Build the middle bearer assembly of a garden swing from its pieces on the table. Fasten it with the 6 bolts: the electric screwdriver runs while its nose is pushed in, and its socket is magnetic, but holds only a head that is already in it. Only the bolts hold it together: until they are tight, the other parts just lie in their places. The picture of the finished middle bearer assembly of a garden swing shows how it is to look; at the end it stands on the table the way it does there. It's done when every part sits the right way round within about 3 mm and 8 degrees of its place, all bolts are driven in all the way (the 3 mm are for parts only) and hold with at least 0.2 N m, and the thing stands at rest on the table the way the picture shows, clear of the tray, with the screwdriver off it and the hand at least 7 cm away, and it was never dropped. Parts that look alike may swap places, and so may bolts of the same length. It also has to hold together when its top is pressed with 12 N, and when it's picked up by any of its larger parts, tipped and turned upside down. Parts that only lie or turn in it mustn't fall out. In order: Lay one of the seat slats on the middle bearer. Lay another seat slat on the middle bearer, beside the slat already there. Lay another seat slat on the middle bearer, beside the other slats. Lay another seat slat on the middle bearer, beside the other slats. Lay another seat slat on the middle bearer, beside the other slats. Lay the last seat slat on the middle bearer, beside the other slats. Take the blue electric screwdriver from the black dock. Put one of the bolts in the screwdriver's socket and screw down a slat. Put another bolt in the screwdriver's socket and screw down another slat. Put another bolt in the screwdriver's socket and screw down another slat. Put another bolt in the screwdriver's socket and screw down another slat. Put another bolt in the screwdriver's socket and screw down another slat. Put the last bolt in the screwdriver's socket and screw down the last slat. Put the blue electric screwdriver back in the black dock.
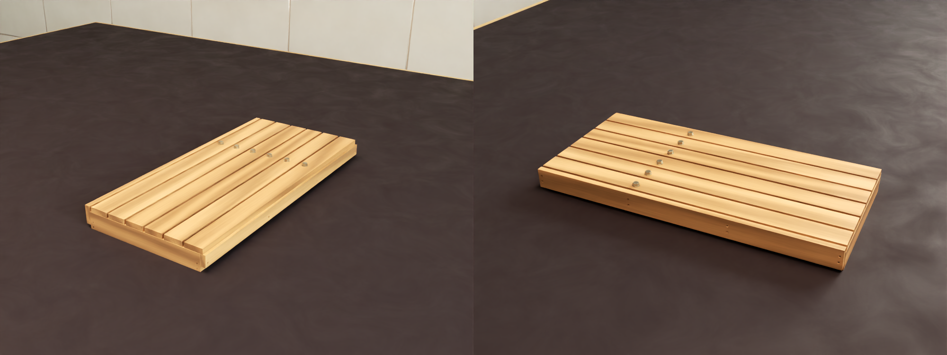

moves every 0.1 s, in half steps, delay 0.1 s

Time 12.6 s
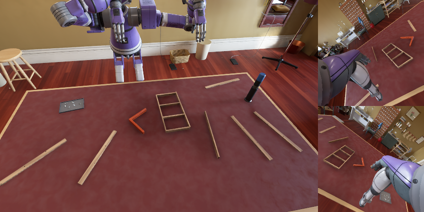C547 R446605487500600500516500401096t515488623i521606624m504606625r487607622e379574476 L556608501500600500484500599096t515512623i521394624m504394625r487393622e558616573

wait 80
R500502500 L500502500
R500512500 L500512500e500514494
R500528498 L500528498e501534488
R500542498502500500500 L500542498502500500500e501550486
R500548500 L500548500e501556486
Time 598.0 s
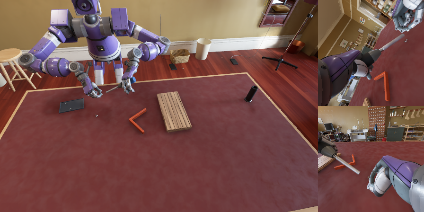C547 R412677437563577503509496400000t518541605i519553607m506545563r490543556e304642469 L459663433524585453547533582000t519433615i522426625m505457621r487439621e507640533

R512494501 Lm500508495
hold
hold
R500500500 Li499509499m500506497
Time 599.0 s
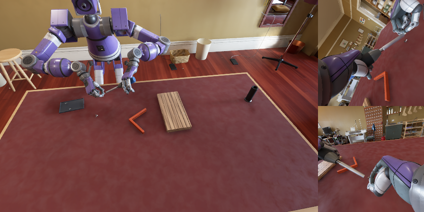C547 R415676437567574503506498400000t518541606i519554607m506545563r490543556e306643469 L459663433524585453547533582000t519433615i521426625m505457621r487439621e507640533

Lm500506498
hold
Lm500507496
R506496504 Lm500508495
R512494505t501503499
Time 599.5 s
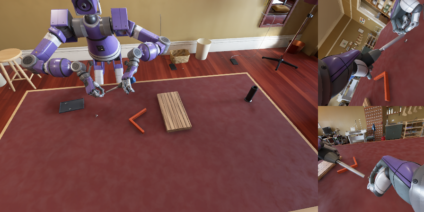C547 R415676437567574503506498400000t518541606i519554607m506545563r490543556e306643469 L459663433524585453547533582000t519433615i521426625m505457622r487439621e507640533

R512494505
R508496501 Lm500506497
R506496502t500503499
hold
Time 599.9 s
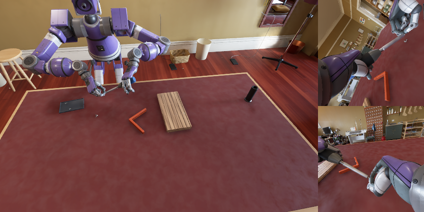C547 R417675438567574503506498400000t518541606i519553607m506545563r490543556e308644468 L459663433524585453547533582000t519433615i521426625m505458621r487439621e507640533

R502498500 Lm500507496
hold
hold
Lm500506497
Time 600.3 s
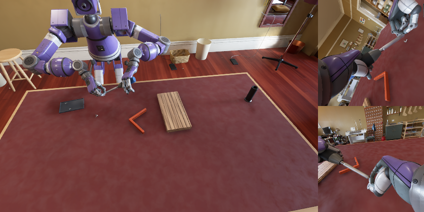C547 R418674438567574503506498400000t518541606i519553607m506545563r490543556e309644467 L459663433524585453547533582000t519433615i521426625m505458621r487439621e507640533

hold
R502500500502498500500
R502500500508494501500e499484492
R502500500516490501500
R502500500522486500500
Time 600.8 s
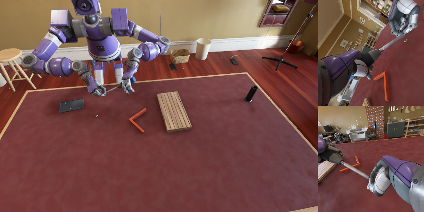C547 R418674438566574508509503400000t517541606i519553607m506545563r490543556e309642467 L459663433524585453547533582000t519433615i521426625m505457621r487439621e507640533

R500500498526484500500
R500500498528484500500
R500500496528484500500i502494495
R500502498526484500500
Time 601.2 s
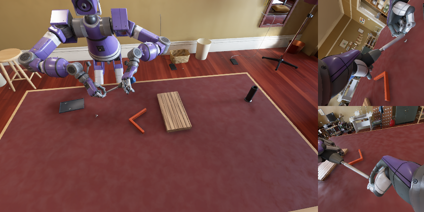C547 R418674438564570530521522405000t518541606i519553607m506545563r490543556e308637465 L459663433524585453547532582000t519433615i521426625m505457621r487439621e507640533

R500502498524486500500i501494495e509480491
R500500498522488500500t501505497i500497499
R500498500514492501500i500497499 Lt502473478
R500498500506496500500t501505497
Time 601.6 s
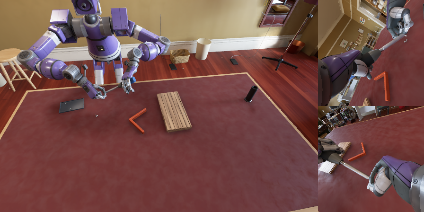C547 R418674439560564548530538413000t518542605i520552606m506545563r490543556e310633463 L459663433524585453547533582000t519433615i521426625m505457621r487439621e507640533

Ri500496498
hold
R500502500
hold
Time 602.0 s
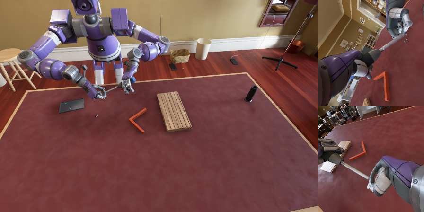C547 R418674439560563550531539413000t518542605i519552606m506545563r490543556e310633463 L459663433524585453547533582000t519433615i521426625m505457621r487439621e507640533

Rt501503498i501498499m500500501r500500501
Rt501499499i500502500m500499505r500499505
Rt500494501i499506501m500499510r500500507
Rt500494501i499506502m500501508r500498508
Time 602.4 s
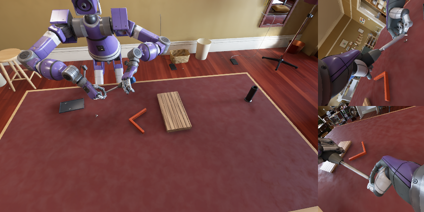C547 R418674439560563550531539413000t518541605i520553606m506544566r490542559e310633463 L459663433524585453547533582000t519433615i521426625m505457621r487439621e507640533

Ri499504501m500500506r500499505
Rm500500502r500499503
R494502502m500500501
R488508503m500500501
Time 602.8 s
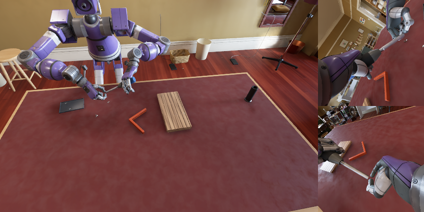C547 R418674439560563550531539413000t518536606i518559608m507544573r490541566e311633463 L459663433524585453547533582000t519433615i521426625m505457621r487439621e507640533

R484510501
R486508499
R492504501
R496502500
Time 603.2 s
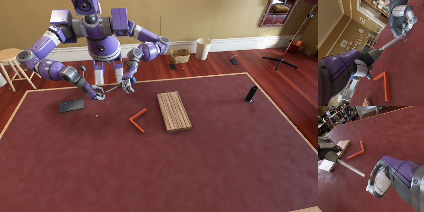C547 R415676439560563550531539413001t518536606i518559608m507544574r490541566e308634464 L459663433524585453547533582000t519433615i521426625m505457621r487439621e507640533

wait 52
Lm500506497
hold
hold
Lm500505498
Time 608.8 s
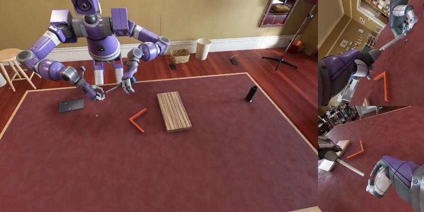C547 R415676439560563550531539413000t518536606i518559608m507544574r490541566e308634464 L459663433524585453547533582000t519433615i521426625m505457621r487439621e507640533

hold
Lm500506497
Lm499509495
Li500509499
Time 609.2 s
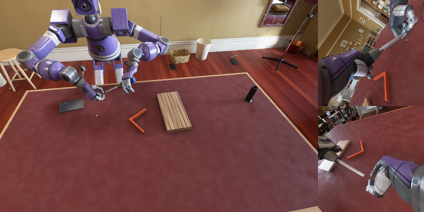C547 R415676439560563550531539413000t518536606i518559608m507544574r490541566e308634464 L459663433524585453547533582000t520433615i522426625m506456622r487439621e507640533

Lm500507496
Lm500505497
Lm500505498
hold
hold
Lm500507496
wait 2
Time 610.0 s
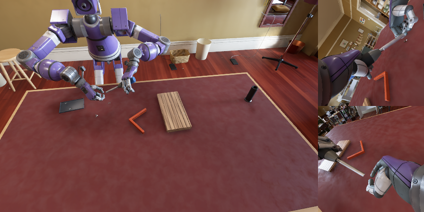C547 R415676439560563550531539413000t518536606i518559608m507544574r490541566e308634464 L459663433524585453547533582000t519433615i522426625m505457622r487439621e507640533

Lm500505498
hold
Lm500507497
Lm500510494
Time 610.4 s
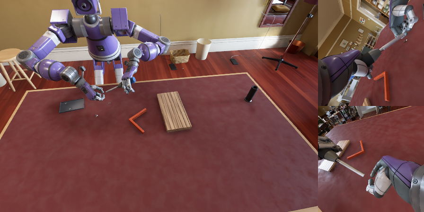C547 R415676439560563550531539413000t518536606i518559608m507544574r490541566e308634464 L459663433524585453547533582000t520433615i522426625m506456622r487439621e507640533

hold
Lm500506497
Lm500502500
Lm500503499
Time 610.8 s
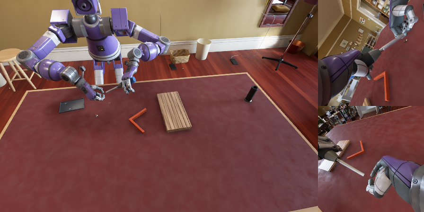C547 R415676439560563550531539413000t518536606i518559608m507544574r490541566e308634464 L459663433524585453547533582000t519433615i522426625m505458621r487439621e507640533

Lm501505497
Lm501504498
Lm501503499
hold
Lm501504498
Lm501506497
L502498496m502505497
L507494485500504500500m501507497
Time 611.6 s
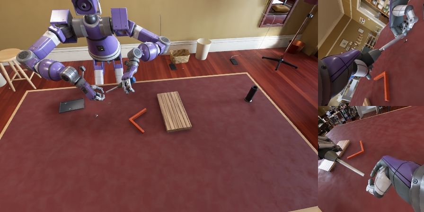C547 R415676439560563550531539413000t518536606i518559608m507544574r490541566e308634464 L459663433524585453547533582000t518433615i522425625m504456622r487439621e507640533

L512490471502508500500m499511493
L517486455502510500500
L520484440502514500500m500507496
L525482430502516498500m500504499
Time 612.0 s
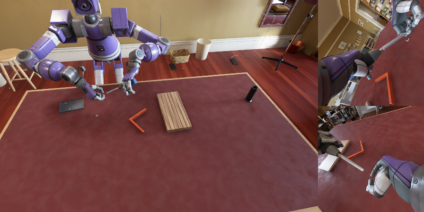C547 R415676439560563550531539413000t518536606i518559608m507544574r490541566e308634464 L461661427522585452551532580000t519433615i522425625m505458620r487439621e506640529

L527480430502516498500
L522480440502516498500m500507496
L517482453500512500500m500509494
L512488469500508500500m500509495
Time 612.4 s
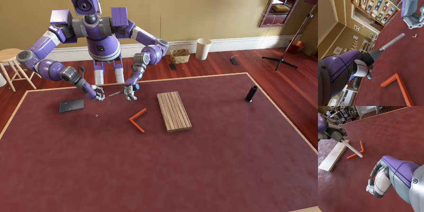C547 R415676439560563550531539413000t518536606i518559608m507544574r490541566e308634464 L466658412518586451561529573000t519433615i522425625m505457622r487439621e503638519

L507492481m500506498
L503494492500502500500m500504499
R500500502496496500500t500499500i500501500 Lm500505497
R498498502490490497500 Lm500509495
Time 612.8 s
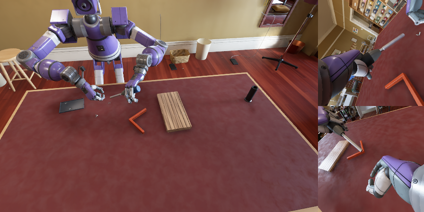C547 R415676439560563550531539413000t518536606i518559608m507544574r490541566e308634464 L468656407516586451565528571000t519433615i522426625m505457622r487439621e501637515

R496496502481484493500 Lm500510494
R496494502477480492500 Lm500508496
R496494502475478490500 Lm500505498
R496494502473476490500 Lm500504499
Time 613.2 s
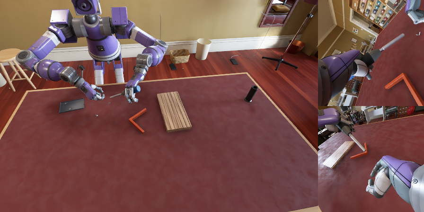C547 R414676439557567548542527413002t518535606i518560608m507544574r490541566e306635465 L468656407516585451565529571000t519433614i522425625m505458620r487439621e501637515

R496496502473474492500 Lm500506497
R496498502475474492500e492500505 Lm500510494
R496498504475474492500 Lm499511493
R496496504475474492500 Lt501474479m500508496
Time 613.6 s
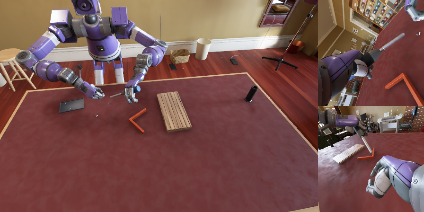C547 R413675439553572545559506420002t518535606i518560608m507544574r490541566e304635467 L468656407516585451565529571000t519433614i522426625m505457621r487439621e501637515

R496496504475474492500 Lm500504498
R496496504477474492500
R496494504477472494500 Lm500507497
R496496504477472494500 Lm500509495
